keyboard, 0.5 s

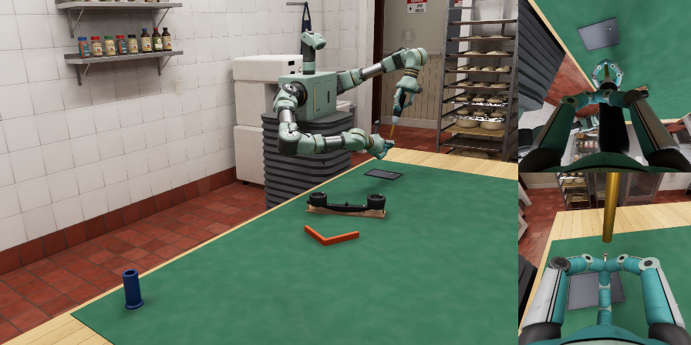R 549 535 1991, 72 34 61, 43 47 -77, 0, tips 0 -7 132, 6 5 133, -7 4 132. L 607 374 2030, -32 93 -19, 86 20 -46, 30, tips 0 -9 137, -6 -17 142, -41 3 143. Base. Camera 671, -1 30 95, 100 5 0

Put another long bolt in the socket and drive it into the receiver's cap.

L> a4 f8 s2 x15
